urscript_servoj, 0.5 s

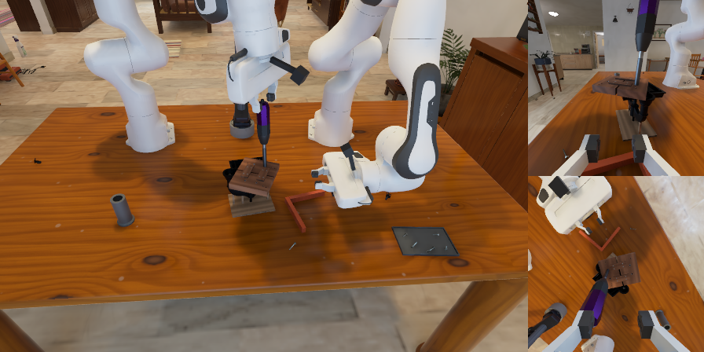R joints 22 1 22 115 4 57 -12, 470 53 362, 5 13 -99, 81 -58 -4, 47. L joints -10 29 3 136 83 90 15, 481 201 134, 0 -100 0, -100 0 0, 34. Camera 1118 3 669, -78 6 -63, 7 100 1
servoj([0.3911, 0.0174, 0.3847, 2.0034, 0.0617, 0.9979, -0.2030]) # right
rq_move(107) # right
servoj([-0.1745, 0.5057, 0.0546, 2.3814, 1.4435, 1.5768, 0.2558]) # left
rq_move(147) # left

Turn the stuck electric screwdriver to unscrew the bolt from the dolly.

servoj([0.3855, -0.0182, 0.3795, 2.0352, 0.0791, 1.0019, -0.2204]) # right
rq_move(77) # right
